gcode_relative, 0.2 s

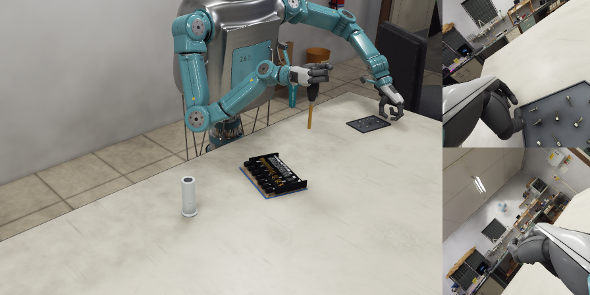R 563 -73 335, 70 71 10, 70 -71 8, 0, tips 36 65 102, 19 34 73, 6 33 72. L 525 387 18, 5 -17 -98, -100 -3 -5, 3, tips 18 -34 106, 18 -60 108, 7 -43 74. Base. Camera 1350 -1232 823, -65 58 -48, 67 75 0

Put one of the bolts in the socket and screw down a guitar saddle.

T2 G91 G1 X-24.0 Y-12.4 Z-5.3 A0.0 B0.5 C0.9 S3.2
